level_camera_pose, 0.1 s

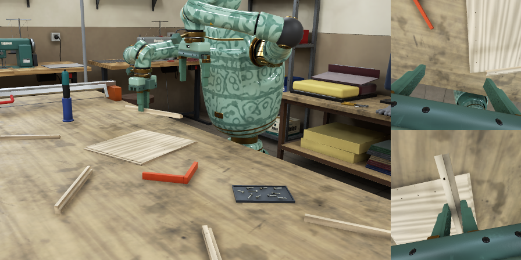R -192 330 1513, 0 100 0, 55 -1 84, 19. L -2 187 1293, 0 100 0, -59 -1 81, 110. Base. Camera 439, 0 26 96, 100 -2 0
R452582628500600500555499584019 L499547573500600500441499581110 B500500500

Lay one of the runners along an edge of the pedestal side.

R452582628500600500557500582000
